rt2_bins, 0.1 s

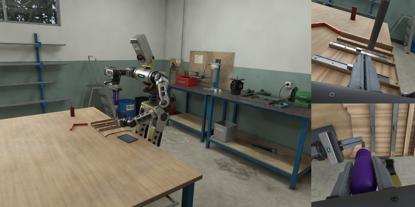R 416 94 287, 1 0 -100, 17 -98 0, 33. L 417 108 98, 16 -97 -17, -99 -16 0, 2. Base. Camera 1187 1719 708, -57 -78 -25, -81 58 3

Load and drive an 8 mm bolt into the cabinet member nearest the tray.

0 129 129 127 128 128 128 200 128 128 128 128 128 128 255 128 128 128
